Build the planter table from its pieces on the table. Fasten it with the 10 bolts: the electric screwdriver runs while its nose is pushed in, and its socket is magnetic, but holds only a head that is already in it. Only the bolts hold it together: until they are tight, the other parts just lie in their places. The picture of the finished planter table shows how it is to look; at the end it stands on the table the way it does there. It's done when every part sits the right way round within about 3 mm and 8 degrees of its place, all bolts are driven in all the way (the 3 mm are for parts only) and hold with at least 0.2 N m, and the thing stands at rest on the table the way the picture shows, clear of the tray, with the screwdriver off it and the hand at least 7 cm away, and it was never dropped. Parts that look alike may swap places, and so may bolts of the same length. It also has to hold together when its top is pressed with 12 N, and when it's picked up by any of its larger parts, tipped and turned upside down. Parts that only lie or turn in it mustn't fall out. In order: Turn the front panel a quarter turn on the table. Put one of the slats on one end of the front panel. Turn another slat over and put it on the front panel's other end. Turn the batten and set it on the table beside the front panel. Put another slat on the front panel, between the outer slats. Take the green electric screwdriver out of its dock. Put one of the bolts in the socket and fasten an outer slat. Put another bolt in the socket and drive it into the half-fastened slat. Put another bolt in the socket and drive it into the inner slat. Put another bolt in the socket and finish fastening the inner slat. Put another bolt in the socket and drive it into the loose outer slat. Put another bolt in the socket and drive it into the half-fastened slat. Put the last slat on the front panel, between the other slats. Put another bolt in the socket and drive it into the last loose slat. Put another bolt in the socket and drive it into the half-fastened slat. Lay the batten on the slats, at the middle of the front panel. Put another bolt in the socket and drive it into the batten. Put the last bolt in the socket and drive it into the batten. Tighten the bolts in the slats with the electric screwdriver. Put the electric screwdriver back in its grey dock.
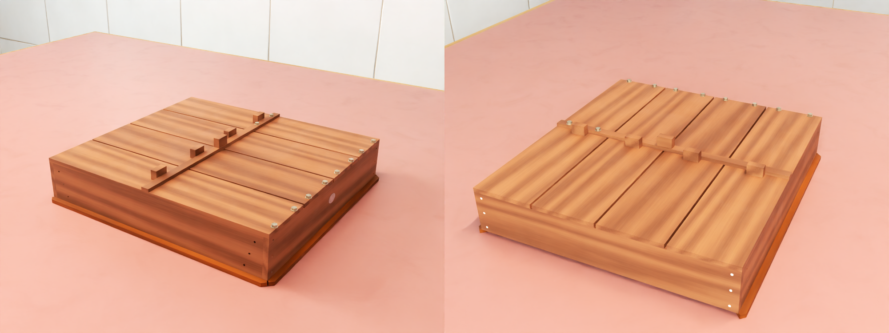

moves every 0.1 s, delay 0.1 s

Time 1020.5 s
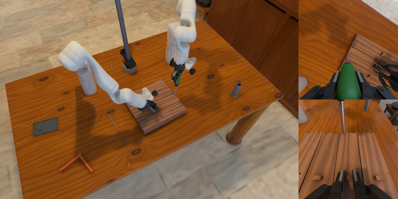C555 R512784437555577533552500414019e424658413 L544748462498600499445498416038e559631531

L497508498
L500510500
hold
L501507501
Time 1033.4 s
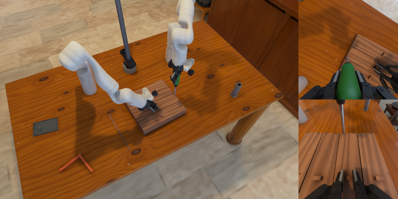C555 R512784437555577533552500414019e424658413 L543749461501600500445501416038e558631528

hold
hold
hold
hold
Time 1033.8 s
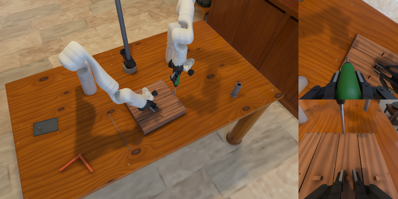C555 R512784437555577533552500414019e424658413 L543749461501600500445501416038e558631528

L500500500
L500506499
L501509499
L501504500
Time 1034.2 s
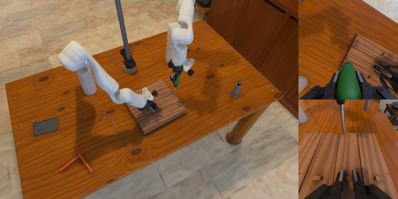C555 R512784437555577533552500414019e424658413 L542750461501600501445501416038e558632527

L501498501
L501497501
L501498501
hold
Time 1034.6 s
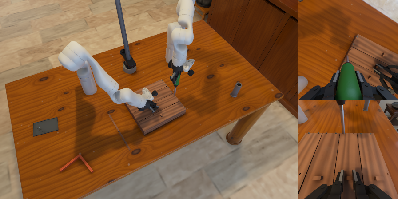C555 R512784437555577533552500414019e424658413 L543749461501600501445501416038e558631528

hold
hold
hold
hold
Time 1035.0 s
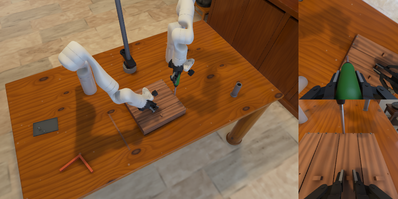C555 R512784437555577533552500414019e424658413 L543749461501600500445501416038e558631528

hold
hold
hold
hold
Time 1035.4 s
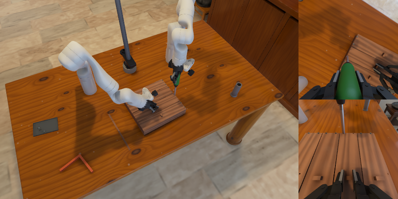C555 R512784437555577533552500414019e424658413 L543749461501600501445501416038e558631528

hold
L501503500
L501509500
L501507500
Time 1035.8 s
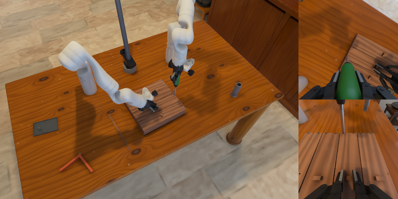C555 R512784437555577533552500414019e424658413 L543749461501600501445501416038e558631528

L501500501
L501498501
L501498501
L501498501
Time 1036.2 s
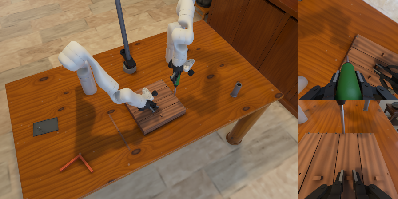C555 R512784437555577533552500414019e424658413 L543749461501600501445501416038e558631528

hold
hold
hold
hold
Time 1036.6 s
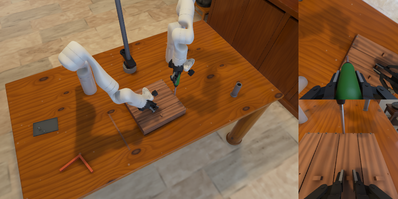C555 R512784437555577533552500414019e424658413 L543749461501600500445501416038e558631528

hold
hold
L500499500
hold
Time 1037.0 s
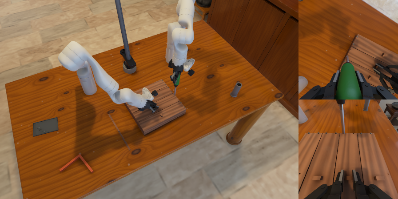C555 R512784437555577533552500414019e424658413 L543749461501600500445501416038e558631528

hold
L501500500
L500505500
L500509500
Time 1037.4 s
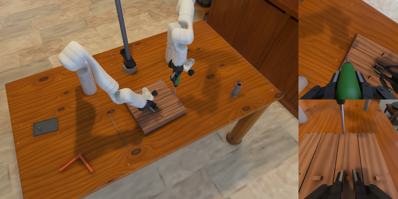C555 R512784437555577533552500414019e424658413 L543749461501600500445501416038e558631528

L500505500
L500498500
L500497501
L500497501
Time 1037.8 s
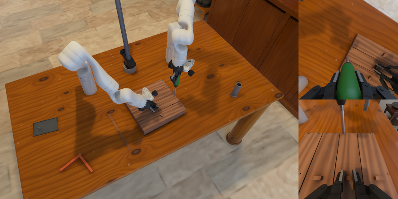C555 R512784437555577533552500414019e424658413 L543750461501600501445501416038e558632527

hold
hold
hold
hold
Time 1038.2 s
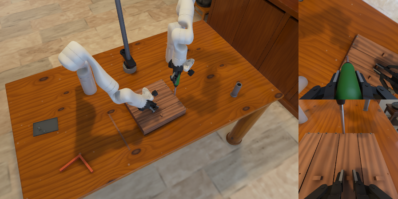C555 R512784437555577533552500414019e424658413 L543749461501600501445501416038e558631528

L500498500
hold
hold
hold
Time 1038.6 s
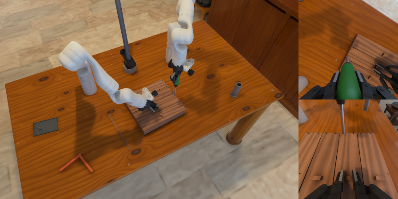C555 R512784437555577533552500414019e424658413 L543749461501600501445501416038e558631528

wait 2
L500501500
L500507500
L500509500
L500504500
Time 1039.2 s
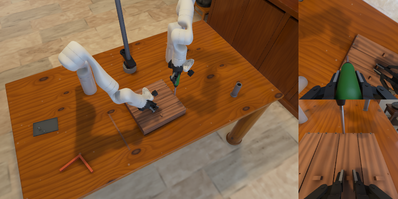C555 R512784437555577533552500414019e424658413 L543750461502600501445502416038e558632527

L500499500
L500497501
L501498501
hold
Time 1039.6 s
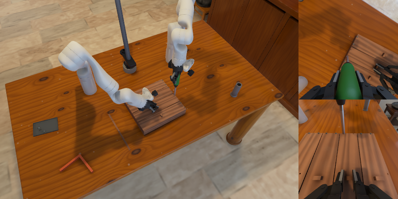C555 R512784437555577533552500414019e424658413 L543750461501600500445501416038e557631527

hold
hold
hold
L500499500
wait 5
L500504500
L500509500
L500507500
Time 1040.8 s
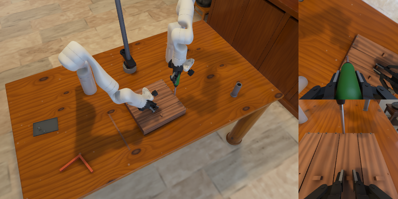C555 R512784437555577533552500414019e424658413 L543750461501600501445501416038e557631528

L500501500
L500498501
L500497500
hold
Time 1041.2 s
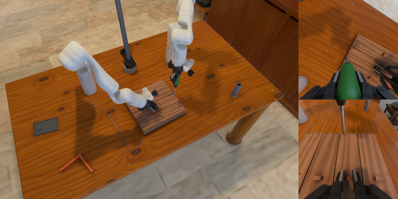C555 R512784437555577533552500414019e424658413 L542750461502600501445501416038e557631527

L500498500
hold
hold
hold
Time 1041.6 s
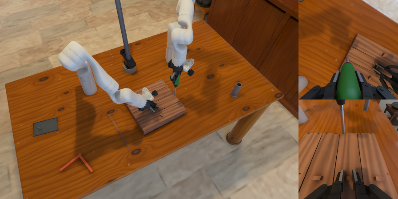C555 R512784437555577533552500414019e424658413 L543749461501600500445501416038e557631528

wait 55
R500500500500500500504
hold
R500500500500500500505 L500498500
L501496500
R500500500500500500503 L501493500
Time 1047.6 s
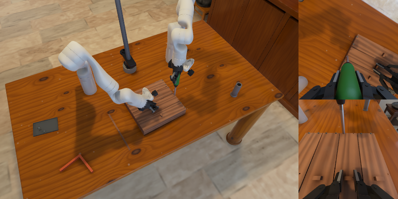C555 R512784437555577533552500414023e424658413 L543749461501600500445501416038e557631528

L501489500
L499485500
L498477500
R500499500 L493471498
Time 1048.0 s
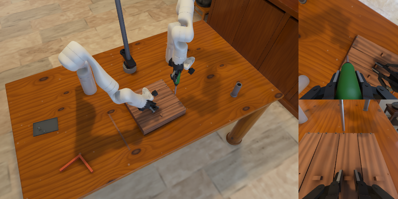C555 R512784437555577533552500414026e424658413 L543745461502600501445501416038e557631530

R500497500 L484470495500500501500
R500493500 L472474493500500501500
R500487500 L462480489499500501500
R500481500 L458486487e497504484
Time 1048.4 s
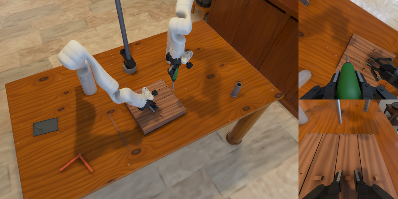C555 R512783437555577533551500414026e424656414 L536733459501600500445500416038e555630532

R497478500 L461489489500500501500
R491480498499500501503 L468490491499500502500
R479486495498500502503 L480493495
R468493492498499503503e485484518 L491496498
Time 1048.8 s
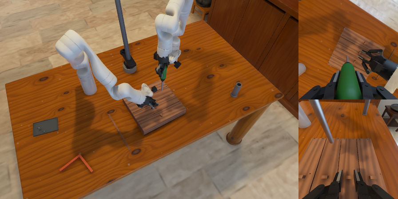C555 R511774437555577532551499414027e421649422 L520728455499600499445499416038e553632525

R458499489497499504495 L497498499
R453502485497499505494
R452503481496498506500
R454503475496498506500
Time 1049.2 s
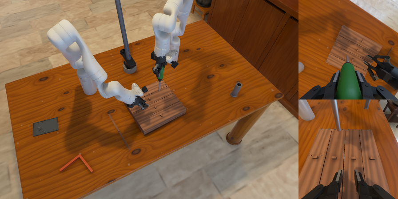C555 R494772432550581529552498415023e413643429 L517727454499600499445498416038e552632525

R456503471496498506500
R459504466496498506500
R462504464496498506500
R462504463496499505497
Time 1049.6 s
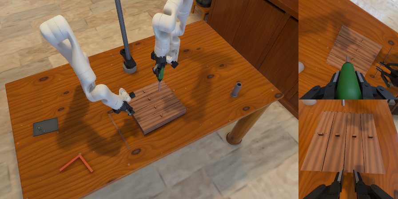C555 R474773420543587525555497416023e407640432 L517727454499600499445498416038e552632525

R461504465497499505507e494501497
R459503467497499505500
R458502469497499505500
R457502470497499504500
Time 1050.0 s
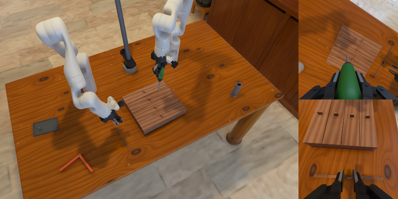C555 R457775406536591521556497417020e404641431 L517727454499600498445498416038e552632525

R456503473498499504500
R455503477498499504500
R454504481498498504503
R453504483497499504497
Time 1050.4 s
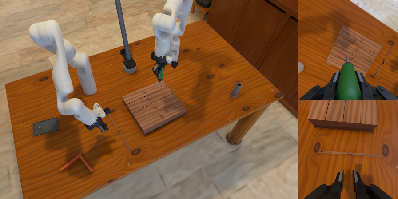C555 R438775394531593518558497418020e397642429 L517727454499600498445498416038e552632525

R453503486498499504500e488501499
R452501487498499503500
R450501491498499503500
R449501494498499504500
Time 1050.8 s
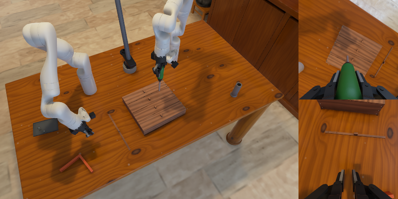C555 R417776388526595516559497420017e391642428 L517727454499600498445498416038e552632525

R449501496497499504500
R448502498497499504500
R447502502498499504503e486500505
R448501505498499503503
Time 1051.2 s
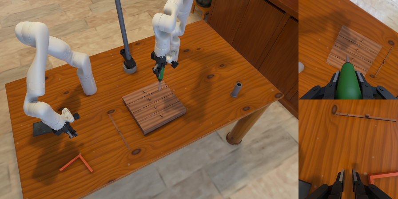C555 R394777386521597512561497421017e383642430 L517727454499600498445498416038e552632525

R448501508498500504503
R449500509497499504496
R450500511497499504500
R450500515498499505493
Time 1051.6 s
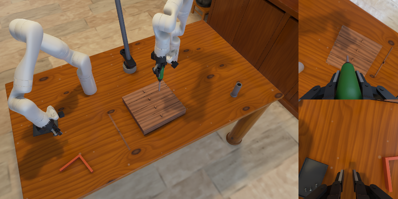C555 R372777389516598509562497422020e376642434 L517727454499600499445498416038e552632525

R452502518498499505500
R452503520497499505500
R454503524497498505500e480496521
R458504526496498506500e476497527
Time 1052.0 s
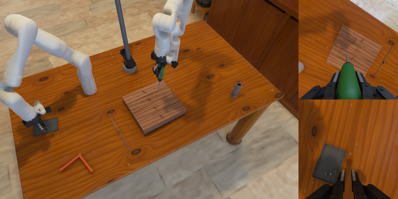C555 R351778397509599506563499423013e369641439 L517727454499600499445498416038e552632525

R463507524496499506503e476498526
R472512520498499505503e478502518
R484519512499499503503
R493525505499500501494e479511497
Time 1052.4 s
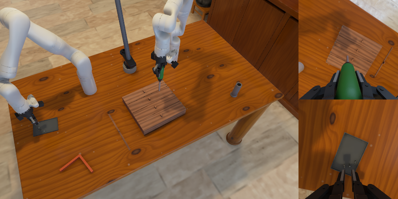C555 R335781408501600501565500424017e359641449 L517727454498600499445498416038e552632525

R498525502
R499520501500500501500e487510493
R501512500
R501506500
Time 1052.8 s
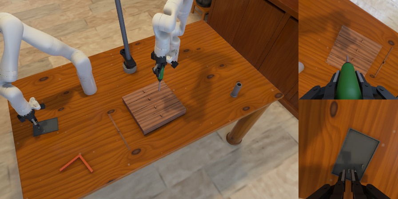C555 R333791409500600500565500424011e351646447 L517727454499600498445498416038e552632525

hold
hold
hold
hold
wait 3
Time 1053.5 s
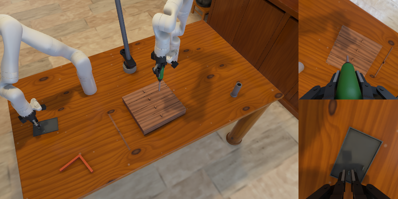C555 R333793409500600501565501424011e351646446 L517727454499600499445498416037e552632525

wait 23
R499500499499500500500
R497500498498500500503
R494501495495500499503e488502512
R491501492493499499497
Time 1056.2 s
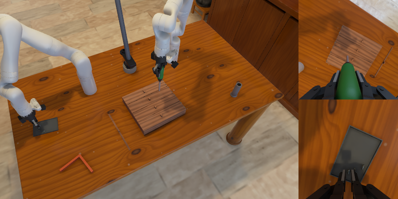C555 R332793408500600498565499424011e350646447 L517727454499600499445498416037e552632525

R491500494493499500500e484503517
R494500495495500500500
R498500499497500500500
hold
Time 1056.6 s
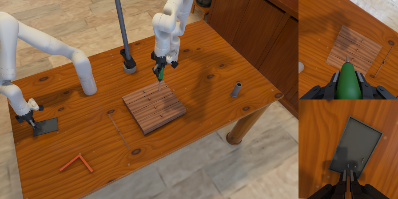C555 R329793406500599490566492425006e344647453 L517727454499600499445498416037e552632525

R500500500
hold
hold
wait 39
R500502500e494503503
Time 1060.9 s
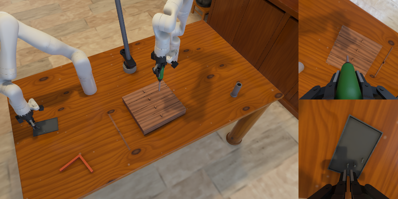C555 R329793406500599489566492425006e344647453 L517727454499600499445498416037e552632525

R500506500
R499510501
R499510501
R500508500
